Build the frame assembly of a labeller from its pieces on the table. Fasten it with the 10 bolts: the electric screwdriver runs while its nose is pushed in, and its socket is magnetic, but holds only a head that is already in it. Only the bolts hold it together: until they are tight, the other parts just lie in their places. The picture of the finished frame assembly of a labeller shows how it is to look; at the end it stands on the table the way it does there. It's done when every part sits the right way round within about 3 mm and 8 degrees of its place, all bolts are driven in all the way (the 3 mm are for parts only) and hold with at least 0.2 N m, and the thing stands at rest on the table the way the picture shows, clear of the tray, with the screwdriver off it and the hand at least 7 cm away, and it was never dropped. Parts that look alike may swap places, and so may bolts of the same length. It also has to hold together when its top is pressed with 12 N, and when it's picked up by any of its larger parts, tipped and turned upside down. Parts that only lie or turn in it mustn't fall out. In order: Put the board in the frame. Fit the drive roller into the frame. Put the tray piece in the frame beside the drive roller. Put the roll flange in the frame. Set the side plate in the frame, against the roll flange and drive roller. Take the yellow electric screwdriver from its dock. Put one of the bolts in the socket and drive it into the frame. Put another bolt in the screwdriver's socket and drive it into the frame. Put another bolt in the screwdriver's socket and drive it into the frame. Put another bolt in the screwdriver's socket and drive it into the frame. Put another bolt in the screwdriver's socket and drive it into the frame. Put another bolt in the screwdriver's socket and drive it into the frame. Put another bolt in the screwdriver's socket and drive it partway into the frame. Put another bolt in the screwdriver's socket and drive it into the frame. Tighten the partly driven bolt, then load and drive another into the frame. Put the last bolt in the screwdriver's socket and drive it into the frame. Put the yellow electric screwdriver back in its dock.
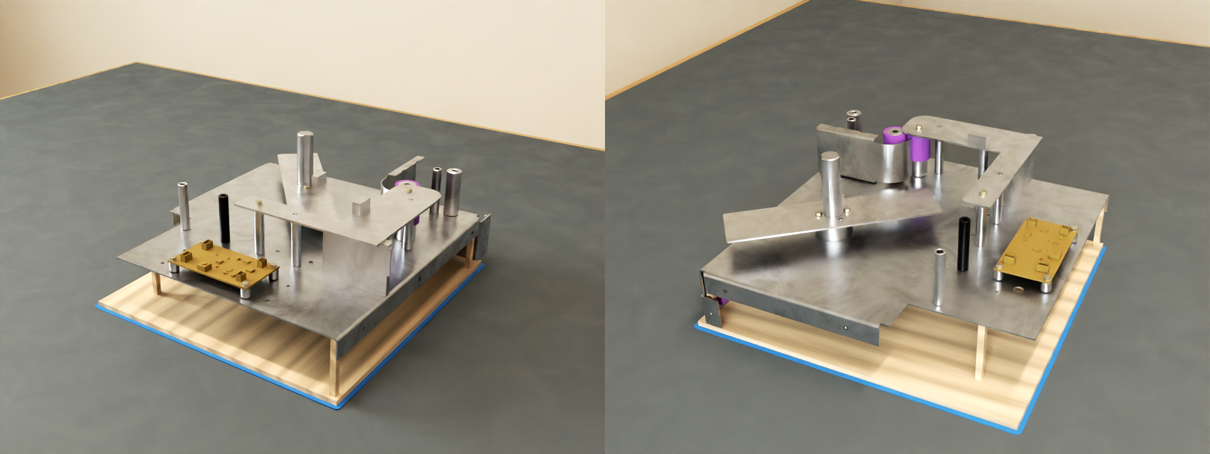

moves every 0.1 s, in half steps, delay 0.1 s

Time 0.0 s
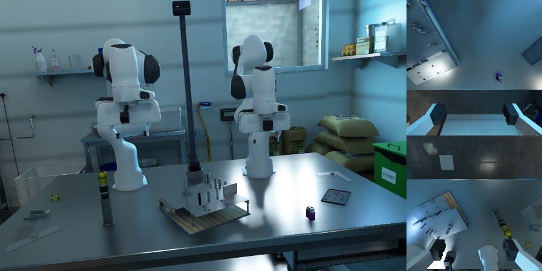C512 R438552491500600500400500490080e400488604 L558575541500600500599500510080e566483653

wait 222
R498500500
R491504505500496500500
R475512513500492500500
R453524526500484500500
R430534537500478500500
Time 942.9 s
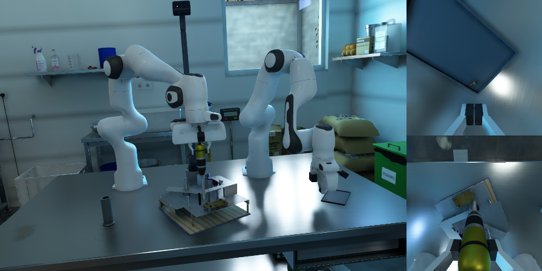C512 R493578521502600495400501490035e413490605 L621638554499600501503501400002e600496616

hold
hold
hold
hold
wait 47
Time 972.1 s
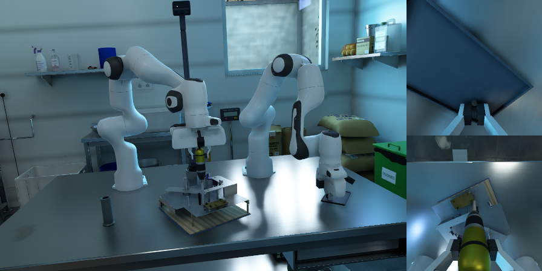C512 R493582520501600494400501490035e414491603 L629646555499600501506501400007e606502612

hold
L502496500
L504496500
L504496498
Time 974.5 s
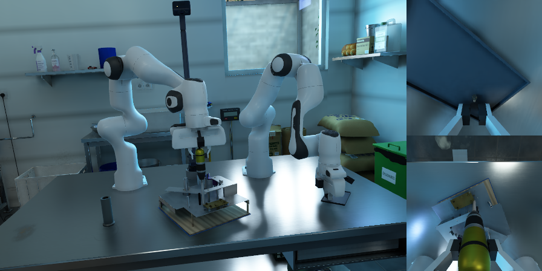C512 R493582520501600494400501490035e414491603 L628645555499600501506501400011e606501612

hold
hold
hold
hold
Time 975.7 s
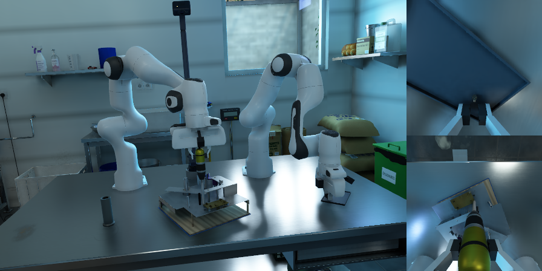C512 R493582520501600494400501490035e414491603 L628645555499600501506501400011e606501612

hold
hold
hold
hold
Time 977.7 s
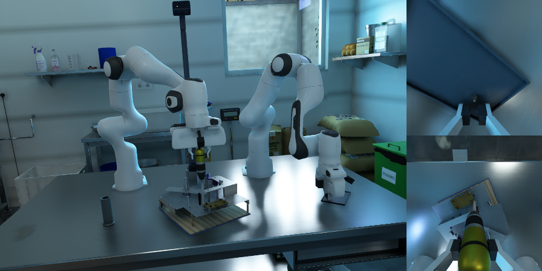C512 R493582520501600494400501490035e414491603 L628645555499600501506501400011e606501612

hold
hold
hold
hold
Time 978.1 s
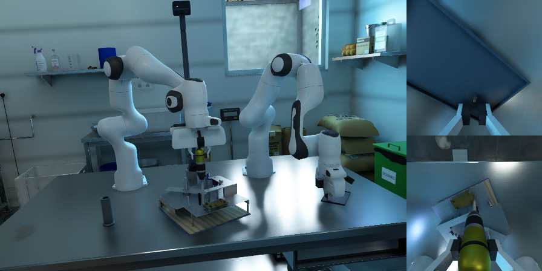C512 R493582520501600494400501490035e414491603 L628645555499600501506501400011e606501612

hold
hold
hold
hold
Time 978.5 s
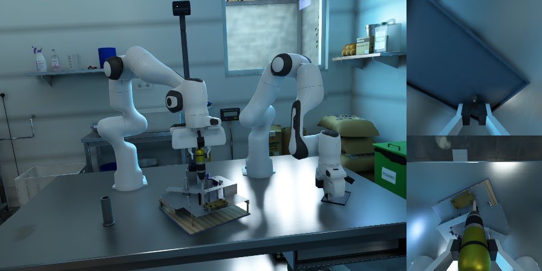C512 R493582520501600494400501490035e414491603 L628645555499600501506501400011e606501612

hold
hold
hold
hold
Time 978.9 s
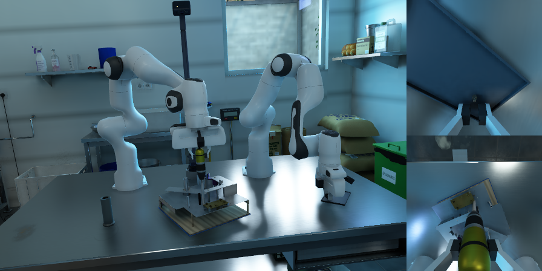C512 R493582520501600494400501490035e414491603 L628645555499600501506501400011e606501612

hold
hold
hold
hold
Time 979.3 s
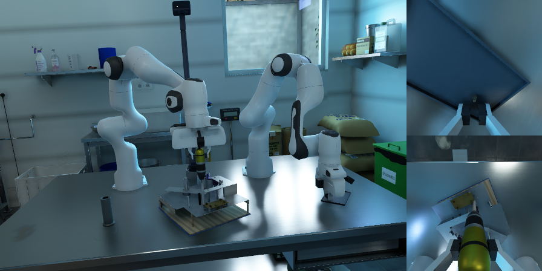C512 R493582520501600494400501490035e414491603 L628645555499600501506501400011e606501612

hold
hold
hold
hold
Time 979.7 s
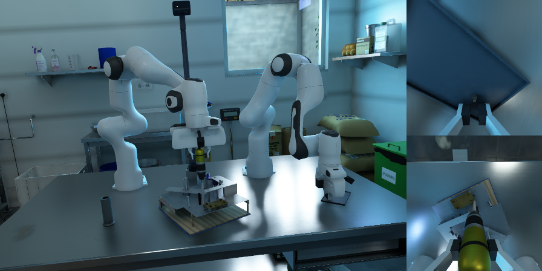C512 R493582520501600494400501490035e414491603 L628645555499600501506501400011e606501612

hold
hold
hold
hold
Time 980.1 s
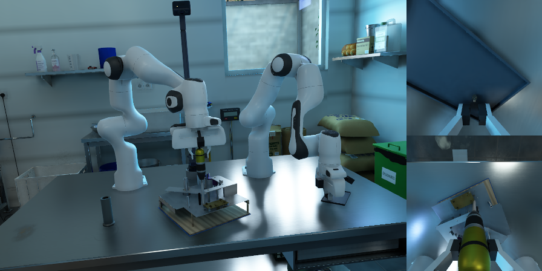C512 R493582520501600494400501490035e414491603 L628645555499600501506501400011e606501612

L502502500
L504504500
L504506500
L502504500500498500500
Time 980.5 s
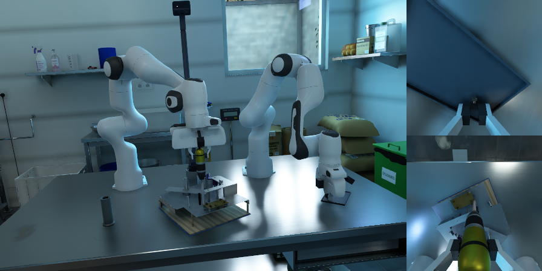C512 R493582520501600494400501490035e414491603 L629646555499600501506501400011e606502612

hold
hold
hold
hold
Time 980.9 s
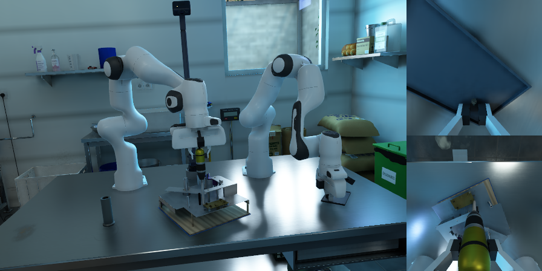C512 R493582520501600494400501490035e414491603 L629646554499600501506501400011e606502612

hold
hold
hold
hold
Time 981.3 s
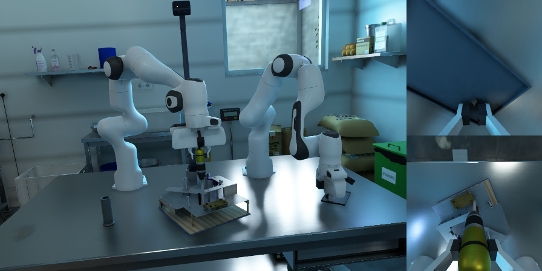C512 R493582520501600494400501490035e414491603 L629646554499600501506501400011e606502612

hold
hold
hold
hold
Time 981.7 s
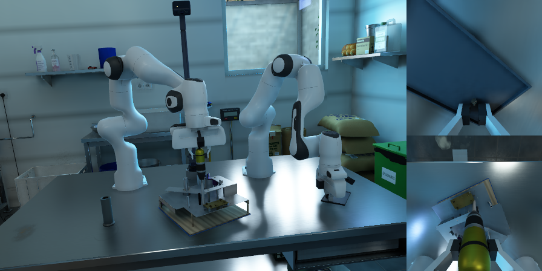C512 R493582520501600494400501490035e414491603 L629646555499600501506501400011e606502612

hold
hold
hold
hold
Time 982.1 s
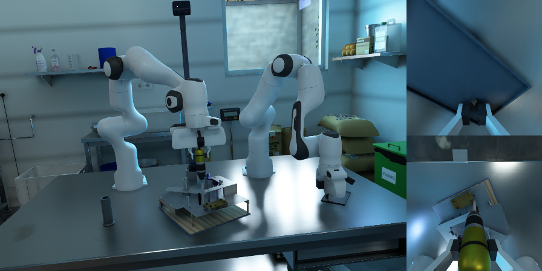C512 R493582520501600494400501490035e414491603 L629646555499600501506501400011e606502612

hold
L500500500500500500497
hold
hold
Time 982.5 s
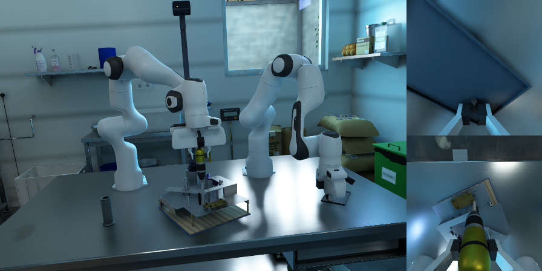C512 R493582520501600494400501490035e414491603 L629646555499600501506501400008e606502612

L500500500500500500497
hold
hold
hold
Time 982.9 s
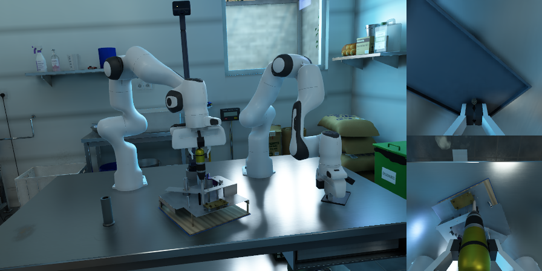C512 R493582520501600494400501490035e414491603 L629646554499600501506501400002e606502612

hold
L500500500500500500509
hold
hold
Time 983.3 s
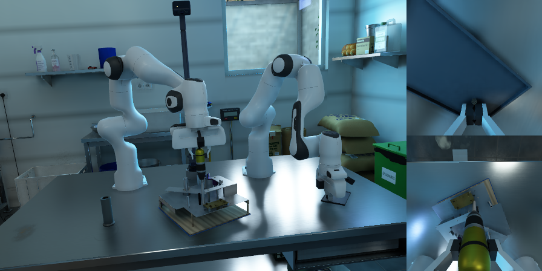C512 R493582520501600495400501490035e414491603 L629646554499600501506501400002e606502612

hold
hold
hold
L500500500500500500509
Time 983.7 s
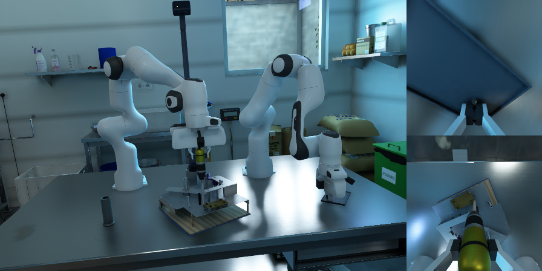C512 R493582520501600494400501490035e414491603 L629646554499600501506501400002e606502612

hold
hold
hold
hold
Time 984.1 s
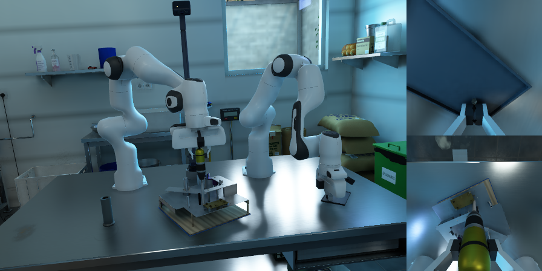C512 R493582520501600494400501490035e414491603 L629646554499600501506501400003e606502612

hold
hold
hold
hold
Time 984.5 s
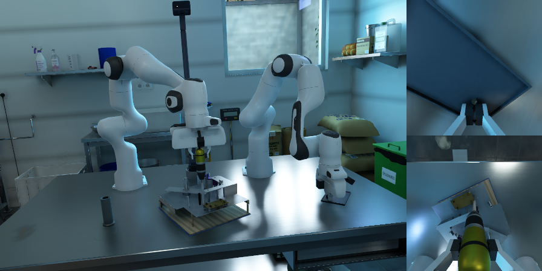C512 R493582520501600494400501490035e414491603 L629646554499600501506501400003e606502612

hold
hold
hold
hold
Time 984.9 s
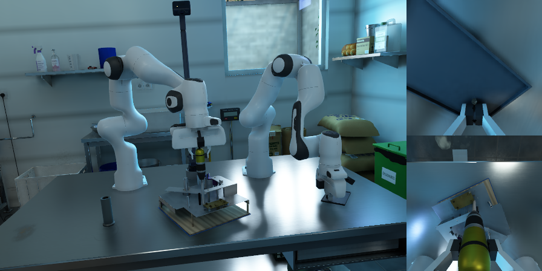C512 R493582520501600494400501490035e414491603 L629646554499600501506501400003e606502612

hold
hold
hold
hold
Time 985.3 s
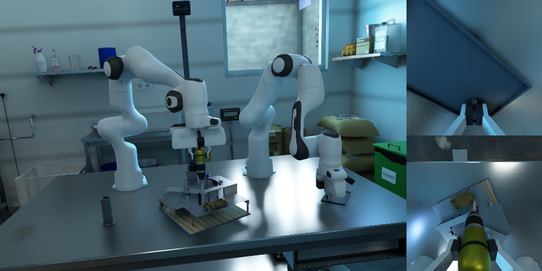C512 R493582520501600494400501490035e414491603 L629646554499600501506501400003e606502612

hold
hold
hold
hold
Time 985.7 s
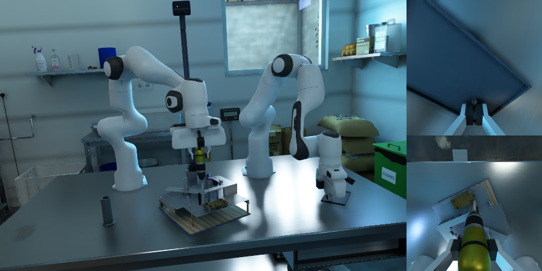C512 R493582520501600494400501490035e414491603 L629646554499600501506501400003e606502612

hold
hold
hold
hold
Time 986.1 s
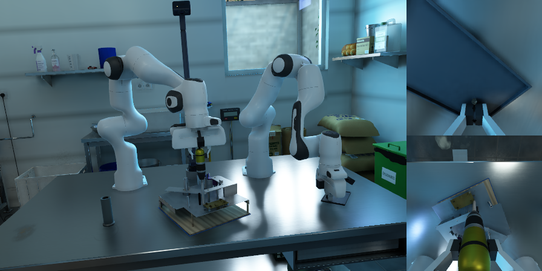C512 R493582520501600494400501490035e414491603 L629646554499600501506501400003e606502612

hold
hold
hold
hold
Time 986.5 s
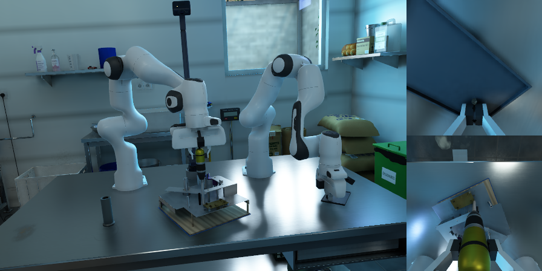C512 R493582520501600494400501490035e414491603 L629646554499600501506501400003e606502612

hold
hold
hold
hold
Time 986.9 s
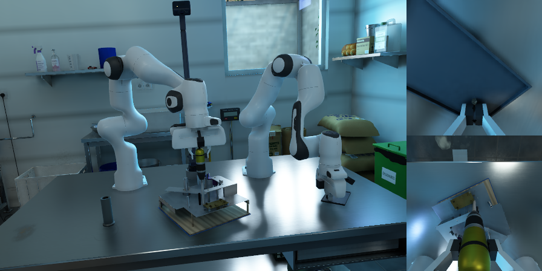C512 R493582520501600494400501490035e414491603 L629646554499600501506501400003e606502612

hold
hold
hold
hold
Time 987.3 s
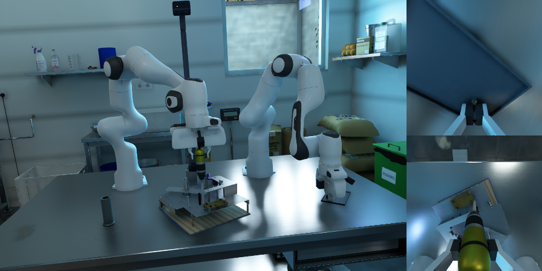C512 R493582520501600494400501490035e414491603 L629646554499600501506501400003e606502612

hold
hold
R500502498
R500506498
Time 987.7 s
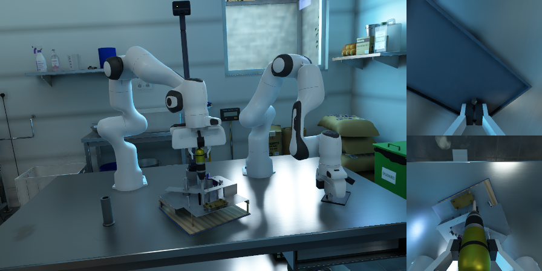C512 R493582520501600494400501490035e414491603 L629646554499600501506501400003e606502612

R500512500
R500512500
R500514500
hold
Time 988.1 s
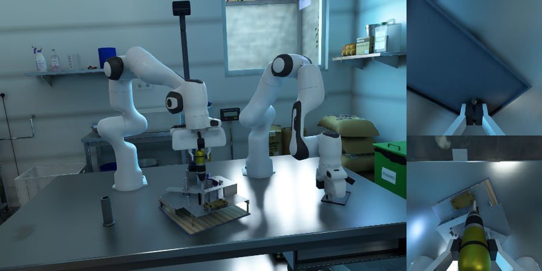C512 R493583520501600495400501490035e414491603 L629646554499600501506501400003e606502612

R498510498
R498512498
hold
R498512500
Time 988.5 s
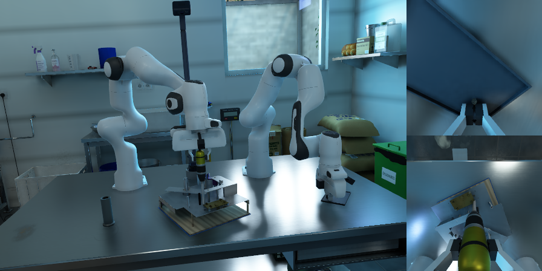C512 R493584520501600495400501490035e414491602 L629646554499600501506501400003e606502612

hold
R498514500
hold
hold
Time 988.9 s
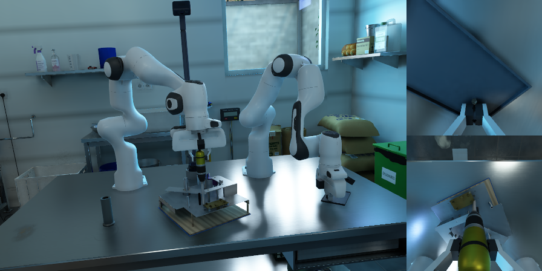C512 R493584520501600495400501490035e414491602 L629646554499600501506501400003e606502612

hold
hold
R498514500
hold
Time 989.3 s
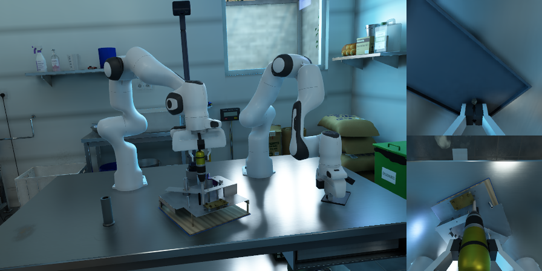C512 R493584520501600495400501490035e414491602 L629646554499600501506501400003e606502612

hold
hold
R498514498
hold
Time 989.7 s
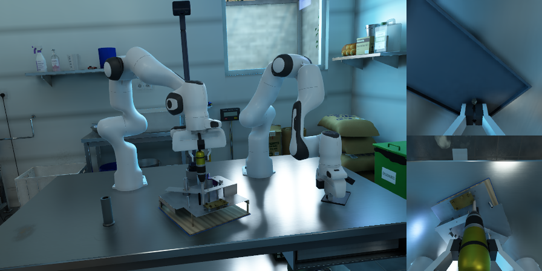C512 R493584520501600495400501490035e414491602 L629646554499600501506501400003e606502612

R498514500
R498514500
hold
hold
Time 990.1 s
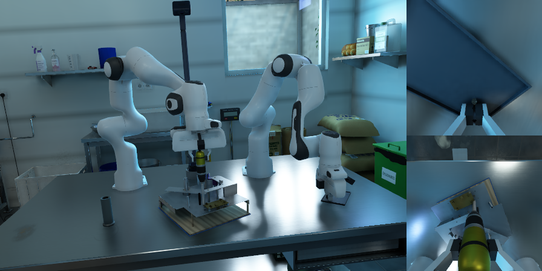C512 R493584520501600495400501490035e414491602 L629646554499600501506501400003e606502612

hold
hold
hold
R498514500
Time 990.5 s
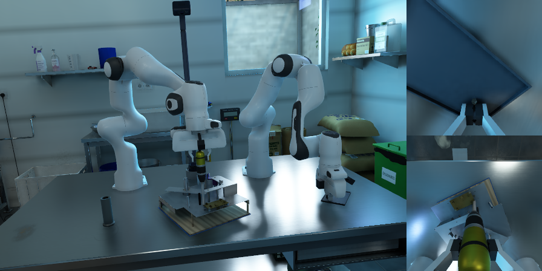C512 R493584520501600495400501490035e414491602 L629646554499600501506501400003e606502612

hold
hold
hold
hold
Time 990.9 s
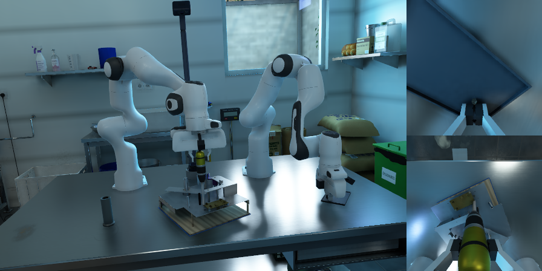C512 R493584520501600495400501490035e414491602 L629646554499600501506501400003e606502612

R498514500
hold
hold
R498514500
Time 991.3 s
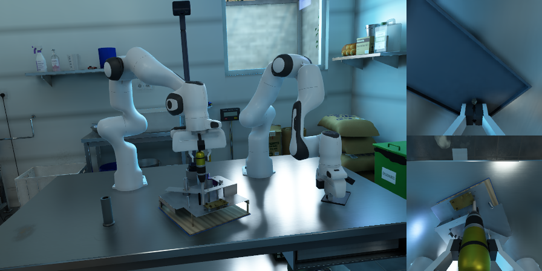C512 R493585520501600495400501490035e414491602 L629646554499600501506501400003e606502612

hold
hold
R498514500
hold
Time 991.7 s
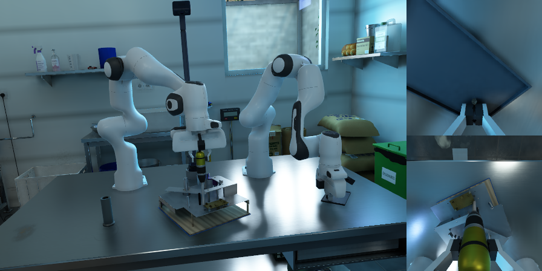C512 R493585520501600495401501489035e414491602 L629646554499600501506501400003e606502612

hold
hold
hold
hold
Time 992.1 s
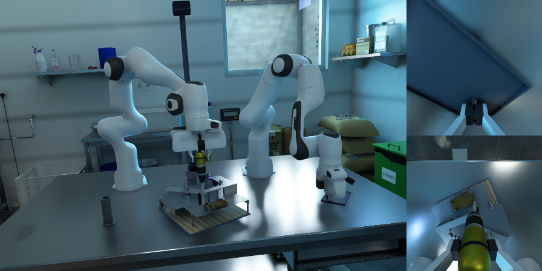C512 R493585520501600495400501490035e414491602 L629646554499600501506501400003e606502612

hold
hold
hold
hold
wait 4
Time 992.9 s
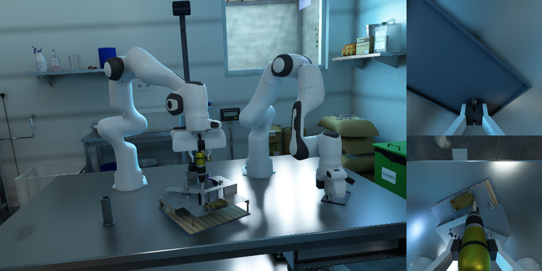C512 R493585520501600495400501490035e414491602 L629646554499600501506501400003e606502612

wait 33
L500496500
R498512500 L500490500
R498506500 L496480500500498500500
R498496500 L490466499500492504500
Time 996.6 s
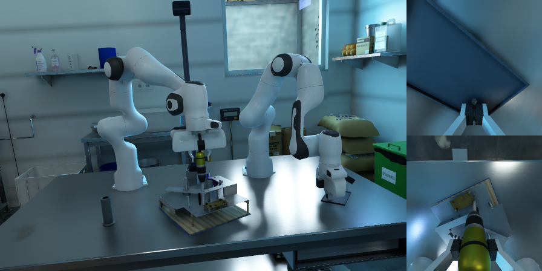C512 R493585520501600495400501490035e414491602 L629645555499600501507501400003e606501612

R496478500 L473456497501476510500
R498460500 L450458502502456520500
R502434500 L430464505505438528500
R511418505 L422470504512426533500
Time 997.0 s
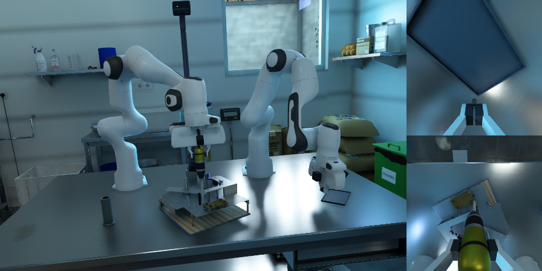C512 R493579520501600494400501490035e413490604 L621637555490599500530503405003e602496618

R520418518 L413472501519422536500
R539432536 L407472501523422538500
R557450553 L408470503527424537500
R569462568 L408468503531424537500
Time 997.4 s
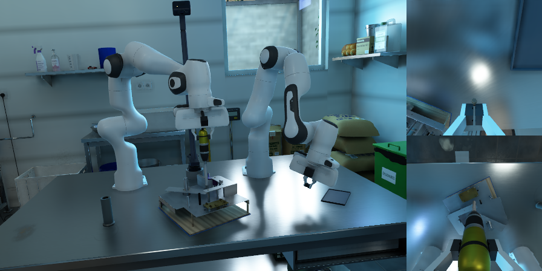C512 R498564525501600494400501490035e412489608 L603630555465594500574528438003e596492622

R575466573 L407466499537426538500
R579468573 L405466498541430537500
R579468573 L405468498547434539500
R577468573 L405466500551436538500
